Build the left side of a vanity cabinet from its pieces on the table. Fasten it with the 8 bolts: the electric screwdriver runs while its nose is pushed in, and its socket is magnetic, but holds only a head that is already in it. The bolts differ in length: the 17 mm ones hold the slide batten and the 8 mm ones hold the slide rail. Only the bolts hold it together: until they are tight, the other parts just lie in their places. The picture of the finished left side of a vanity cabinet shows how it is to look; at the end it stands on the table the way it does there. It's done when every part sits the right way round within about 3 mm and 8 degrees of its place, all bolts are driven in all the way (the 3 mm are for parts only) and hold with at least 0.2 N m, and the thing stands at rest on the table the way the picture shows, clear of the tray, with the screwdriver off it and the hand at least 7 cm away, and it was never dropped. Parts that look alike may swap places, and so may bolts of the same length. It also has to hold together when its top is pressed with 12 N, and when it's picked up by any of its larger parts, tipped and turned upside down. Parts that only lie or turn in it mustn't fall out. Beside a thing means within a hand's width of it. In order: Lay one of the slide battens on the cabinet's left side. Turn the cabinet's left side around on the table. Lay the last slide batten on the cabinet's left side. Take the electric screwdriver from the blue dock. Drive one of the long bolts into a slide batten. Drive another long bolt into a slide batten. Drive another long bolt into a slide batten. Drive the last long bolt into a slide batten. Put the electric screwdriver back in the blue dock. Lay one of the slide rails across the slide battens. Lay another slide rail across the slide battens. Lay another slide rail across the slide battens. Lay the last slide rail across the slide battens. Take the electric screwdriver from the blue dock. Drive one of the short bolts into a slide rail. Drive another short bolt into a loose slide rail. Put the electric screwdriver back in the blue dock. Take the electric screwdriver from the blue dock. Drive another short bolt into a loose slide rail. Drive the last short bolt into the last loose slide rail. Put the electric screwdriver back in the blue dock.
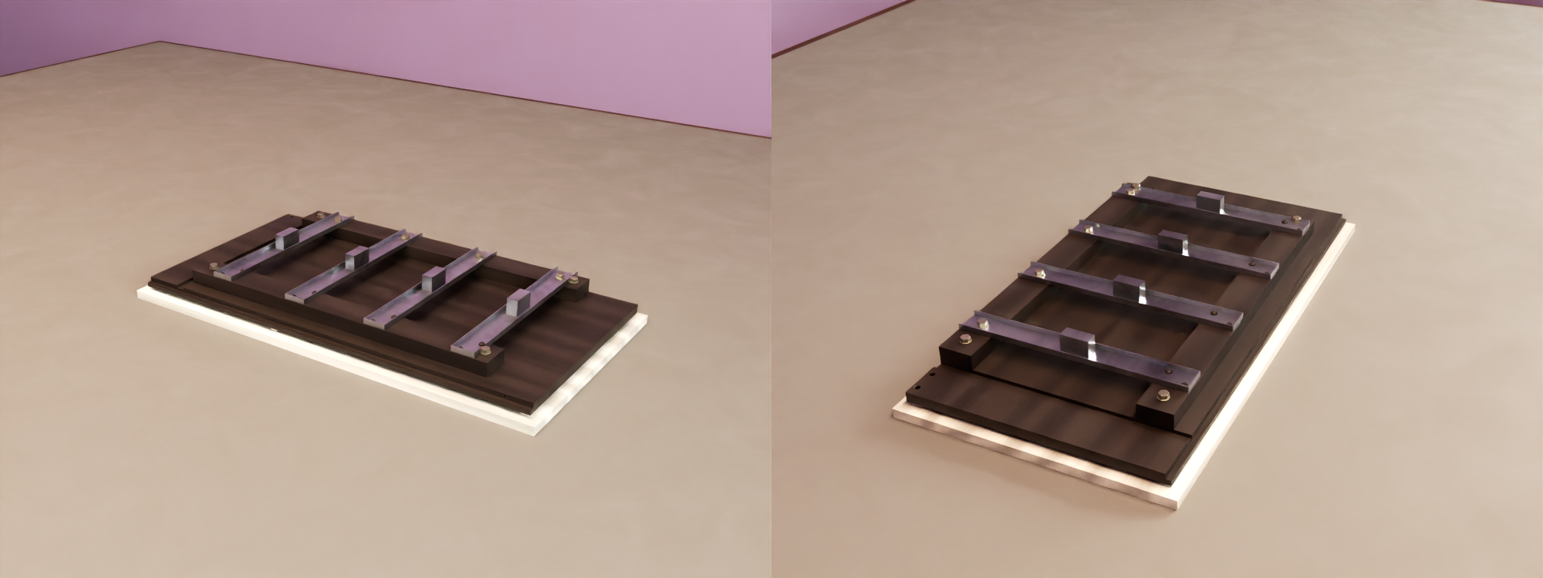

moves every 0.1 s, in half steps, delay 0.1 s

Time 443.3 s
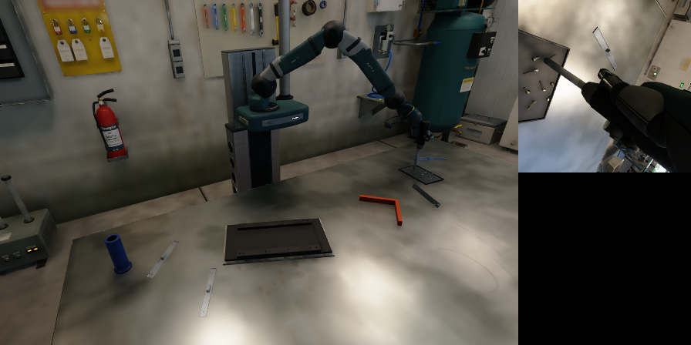C528 R671613516544551426563541566000t565596578i521542581m506536573e571510551

R509502519500496500500
R511502523500496500500
R508502520i500498492
R500500511500498500500
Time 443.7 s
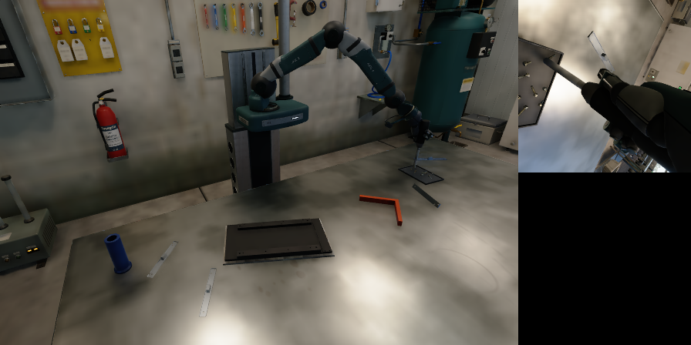C528 R673613520546551427562541567000t565596578i521541581m506536573e572511553

R494500505
R493500507m500502491
R494500508
R493500510501500501500
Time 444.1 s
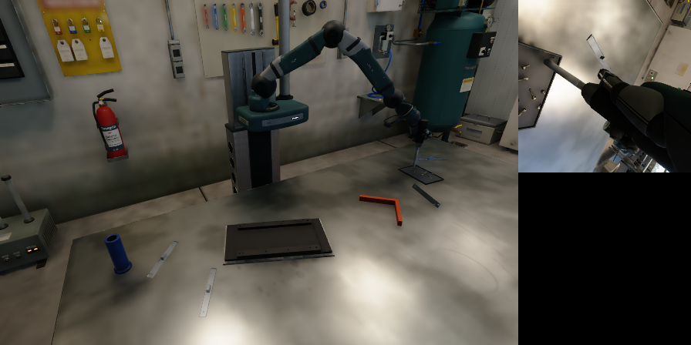C528 R672613521546550427561541568000t565596578i521541581m506536573e571510553

R494500511
R495500510
R498500507500498500500
R500498506
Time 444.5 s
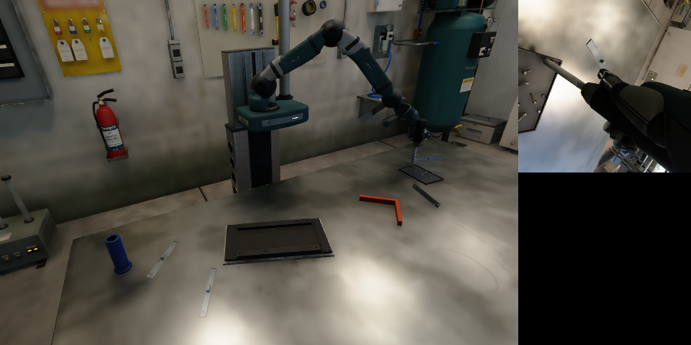C528 R671613522547551428561541568000t565596578i521541580m506536573e571509554

R500494506
R500484506
R494480508
R485486519503498500500
